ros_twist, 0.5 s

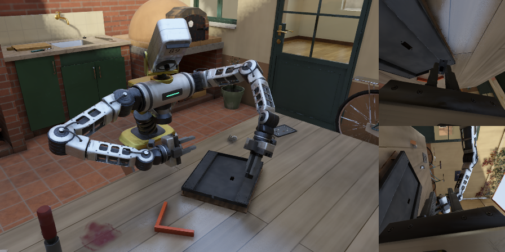R 347 -107 188, 14 99 1, -18 1 98, 30. L 553 1 108, 7 -53 -85, 94 -24 23, 16. Base. Camera 1073 -831 748, -65 63 -43, 70 72 1

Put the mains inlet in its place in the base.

right_twist: {linear: {x: 0.000, y: 0.000, z: 0.000}, angular: {x: 0.00, y: 0.00, z: 0.00}}
right_gripper: {position: 0.030}
left_twist: {linear: {x: -0.111, y: -0.006, z: -0.059}, angular: {x: 0.77, y: 0.45, z: 1.03}}
left_gripper: {position: 0.000}
cmd_vel: {linear: {x: 0.000, y: 0.000}, angular: {z: 0.000}}
